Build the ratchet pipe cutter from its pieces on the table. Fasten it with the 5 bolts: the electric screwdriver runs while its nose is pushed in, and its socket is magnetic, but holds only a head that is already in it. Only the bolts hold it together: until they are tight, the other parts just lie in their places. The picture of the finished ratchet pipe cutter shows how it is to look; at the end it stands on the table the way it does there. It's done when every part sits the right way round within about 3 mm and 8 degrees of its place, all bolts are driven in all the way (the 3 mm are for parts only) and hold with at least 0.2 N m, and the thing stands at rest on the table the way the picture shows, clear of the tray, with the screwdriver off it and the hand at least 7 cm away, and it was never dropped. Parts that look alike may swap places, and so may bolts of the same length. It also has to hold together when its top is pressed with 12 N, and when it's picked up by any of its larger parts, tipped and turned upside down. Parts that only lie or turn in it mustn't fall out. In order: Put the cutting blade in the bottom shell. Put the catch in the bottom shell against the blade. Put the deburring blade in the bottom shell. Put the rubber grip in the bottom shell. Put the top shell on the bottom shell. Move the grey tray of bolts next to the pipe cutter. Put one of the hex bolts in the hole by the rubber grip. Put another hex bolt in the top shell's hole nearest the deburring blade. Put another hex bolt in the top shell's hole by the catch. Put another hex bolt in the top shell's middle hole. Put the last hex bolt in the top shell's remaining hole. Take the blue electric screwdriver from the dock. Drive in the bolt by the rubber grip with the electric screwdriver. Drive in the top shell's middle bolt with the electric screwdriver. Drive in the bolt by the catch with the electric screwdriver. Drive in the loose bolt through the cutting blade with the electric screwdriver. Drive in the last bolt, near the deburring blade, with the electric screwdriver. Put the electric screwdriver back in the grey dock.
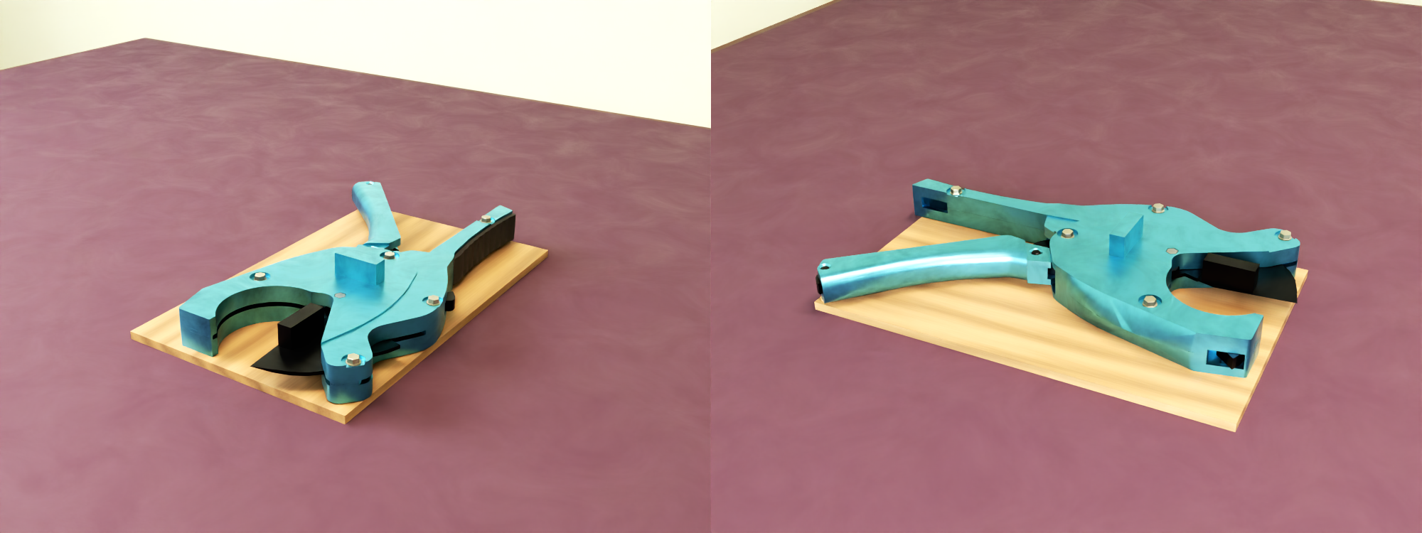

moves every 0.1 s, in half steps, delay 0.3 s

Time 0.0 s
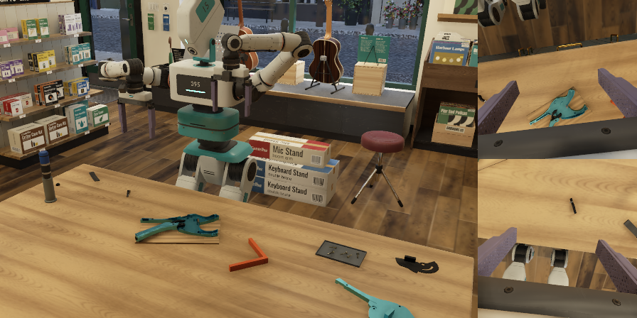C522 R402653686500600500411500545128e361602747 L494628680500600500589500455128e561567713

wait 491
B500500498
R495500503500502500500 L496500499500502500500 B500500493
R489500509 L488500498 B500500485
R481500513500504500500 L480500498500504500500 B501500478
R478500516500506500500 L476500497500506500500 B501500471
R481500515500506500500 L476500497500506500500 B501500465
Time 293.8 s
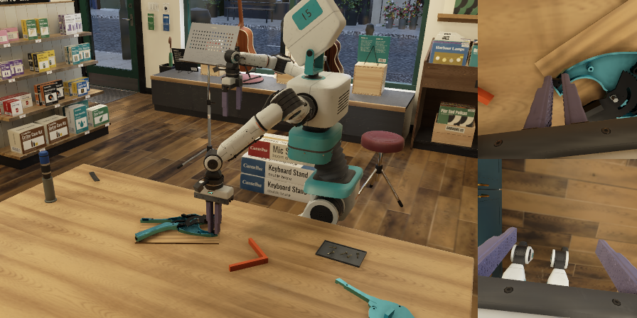C522 R494660792500600500545500589128e554609833 L481713601500600500409500542014e540598604

hold
hold
hold
hold
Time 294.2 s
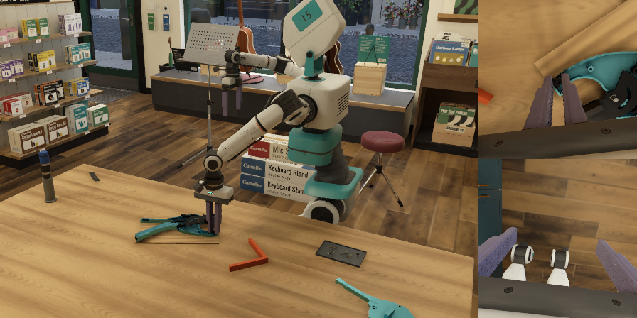C522 R494660792500600500545500589128e555609833 L481713601500600500409500542014e540599604

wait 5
L499502502
L498502499
hold
hold
hold
hold
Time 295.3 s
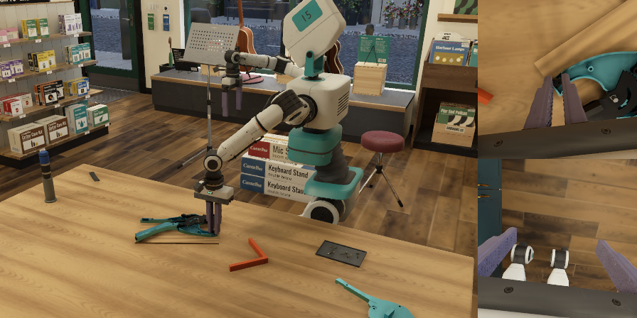C522 R494660792500600500545500589128e555609833 L481713601500600500409500542014e540599604

hold
L501502498
hold
hold
L502502501
hold
L501502498
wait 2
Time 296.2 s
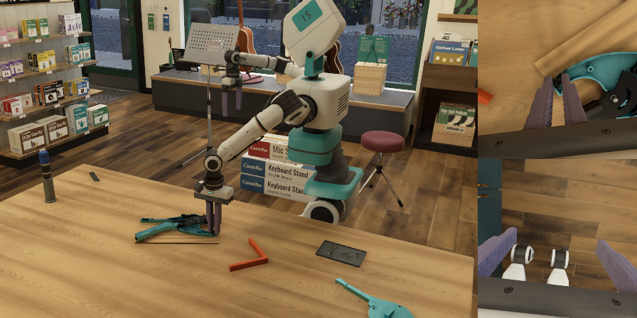C522 R494660792500600500545500589128e555609833 L481713601500600500409500542014e540599604

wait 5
L500502500
L498504499
hold
L497504497
hold
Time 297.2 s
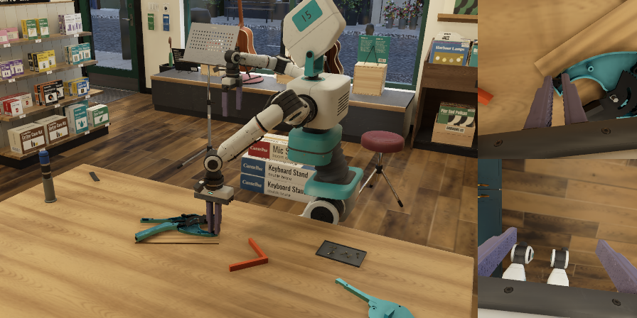C522 R494660792500600500545500589128e555609833 L481713601500600500409500542014e540599604

L497502495500500500500
hold
hold
L499502497
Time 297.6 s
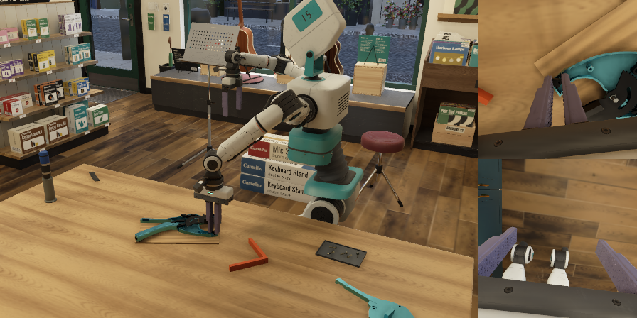C522 R494660792500600500545500589128e555609833 L481713601500600500409500542014e540599604

L501502498
L502504501
hold
L500504500
